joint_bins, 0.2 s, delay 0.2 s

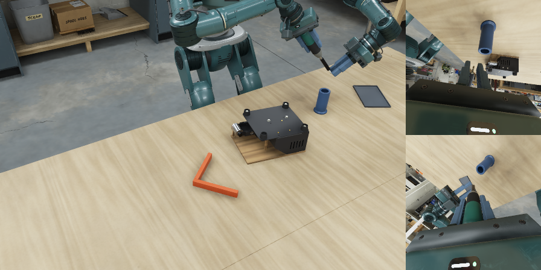R joints 82 28 -76 110 -103 65 -53, 452 45 246, 26 57 -78, -63 -52 -58, 30. L joints 71 39 -74 74 120 -85 95, 491 131 148, -31 -64 -71, 90 -43 0, 16. Torso joints 365. Base. Camera 1260 -852 794, -67 40 -63, 51 86 0

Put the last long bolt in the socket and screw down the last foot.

137 132 132 124 143 141 120 0 135 138 123 134 116 125 128 37 129 128 128 128
